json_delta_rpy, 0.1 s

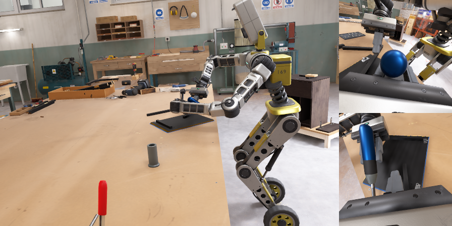R 446 58 82, 35 70 -62, 89 -45 0, 0. L 419 142 92, -49 -84 -22, -85 52 -6, 38. Base. Camera 317 1846 521, 15 -95 -26, -99 -13 -8

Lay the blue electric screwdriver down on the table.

{"left": {"position": {"x": 0.4, "y": 0.2, "z": 0.4}, "grip": 0.26}}
